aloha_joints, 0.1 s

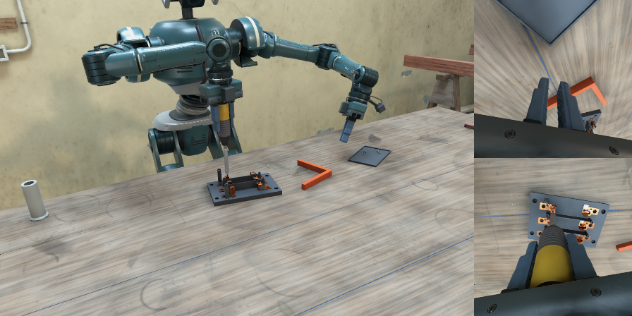R joints 93 25 -86 98 -86 95 -117, 442 -63 203, -1 0 -100, -18 98 0, 35. L joints 47 68 -53 90 -81 75 71, 460 355 79, 7 -43 -90, 84 -47 29, 13. Torso joints 356. Base. Camera 1364 -434 529, -84 37 -40, 43 90 -6
[0.825, 1.195, -0.931, 1.565, -1.416, 1.310, 1.238, 0.12, 1.619, 0.441, -1.505, 1.717, -1.508, 1.651, -2.039, 0.31, 0.356, 0.000, 0.000, 0.000]

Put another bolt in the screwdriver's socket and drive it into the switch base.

[0.869, 1.196, -0.959, 1.554, -1.505, 1.362, 1.543, 0.12, 1.620, 0.441, -1.504, 1.717, -1.506, 1.652, -2.039, 0.18, 0.356, 0.000, 0.000, 0.000]
